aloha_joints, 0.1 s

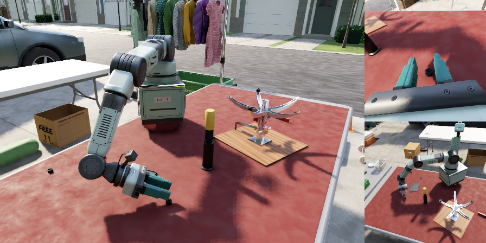R joints 112 87 -9 56 75 87 35, -55 -605 50, 92 -19 -34, -21 -98 0, 36. Camera -134 -1239 548, 18 90 -40, 98 -19 1
[1.952, 1.520, -0.152, 0.982, 1.315, 1.513, 0.603, 0.38]

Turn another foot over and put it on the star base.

[1.954, 1.535, -0.151, 0.967, 1.316, 1.510, 0.603, 0.38]
